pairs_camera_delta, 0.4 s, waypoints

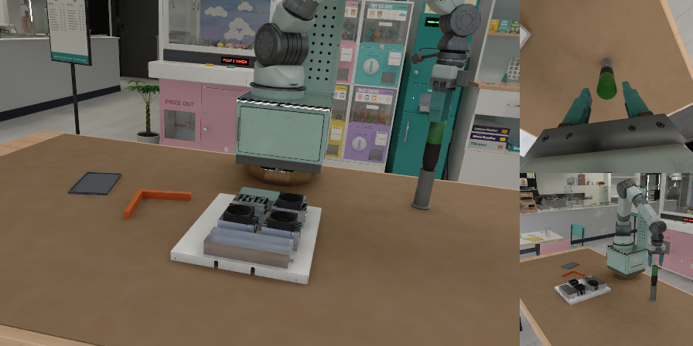R 446 -143 1047, -7 94 32, 65 -20 73, 56. Camera 428, 7 -94 -33

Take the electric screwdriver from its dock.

position x=-5 y=+71 z=+25 rotation rx=+0.0 ry=+0.0 rz=-0.1
